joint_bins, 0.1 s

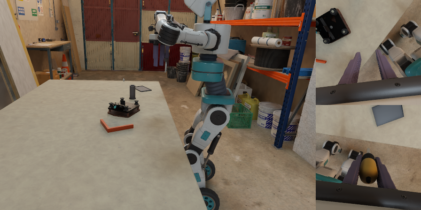R joints 98 53 -75 128 107 -104 -117, 331 -199 278, 0 0 -100, 24 -97 0, 34. L joints 97 53 -74 128 -73 104 45, 330 198 279, 1 0 -100, -55 -84 -1, 40. Torso joints 361. Base. Camera 132 1553 491, 13 -94 -32, -99 -15 4

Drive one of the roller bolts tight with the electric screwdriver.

128 125 128 126 127 128 128 48 128 130 128 129 128 128 129 80 128 129 128 130
